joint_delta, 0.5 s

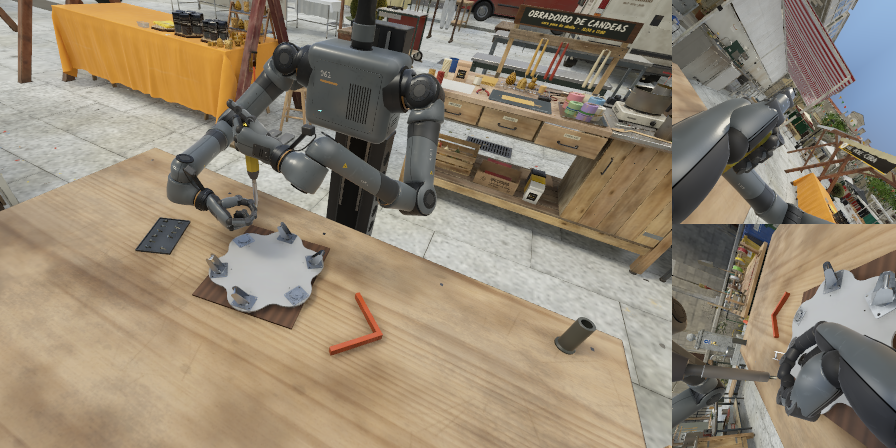R joints 21 36 -22 88 117 -79 32, 474 -65 134, -69 72 6, 62 64 -45, 0, tips 17 43 107, 24 50 108, 6 44 65, -14 43 57. L joints 28 22 -24 113 115 -52 35, 434 -109 370, -69 -71 14, -72 69 -11, 0, tips 69 -94 79, 25 -45 77, 6 -42 75, -13 -39 71. Torso joints 636. Camera 1036 405 690, -72 -30 -63, -46 88 11

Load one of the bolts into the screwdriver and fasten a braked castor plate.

R556521504406452460418502t501490501i501509501m500499510r500497510 L507500499497498501503500t498499500i500500496m500499495r500499495
